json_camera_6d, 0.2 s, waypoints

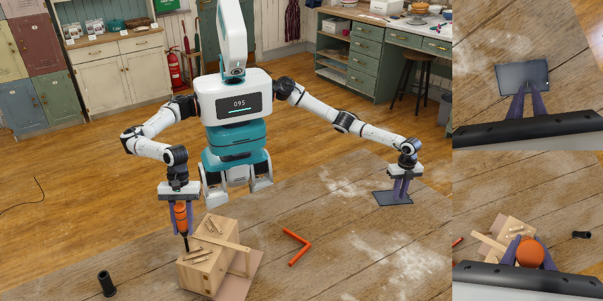R -140 262 1150, 6 95 29, -99 3 10, 37. L 753 200 1533, 8 84 54, 100 -10 0, 18. Base. Camera 1854, -8 -83 -55
{"right": {"position": [-0.140, 0.262, 1.150], "rotation": [-0.085, 0.296, -0.951, -0.995, 0.029, 0.098], "gripper": 0.037}, "left": {"position": [0.753, 0.200, 1.533], "rotation": [-0.056, -0.539, 0.840, 0.995, -0.096, 0.005], "gripper": 0.018}, "base": [0.000, 0.000, 0.000]}

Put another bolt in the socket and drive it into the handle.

{"right": {"position": [-0.139, 0.268, 1.154], "rotation": [-0.086, 0.304, -0.949, -0.994, 0.032, 0.100], "gripper": 0.000}, "left": {"position": [0.753, 0.205, 1.536], "rotation": [-0.047, -0.546, 0.837, 0.995, -0.096, -0.006], "gripper": 0.010}, "base": [0.000, 0.000, 0.000]}
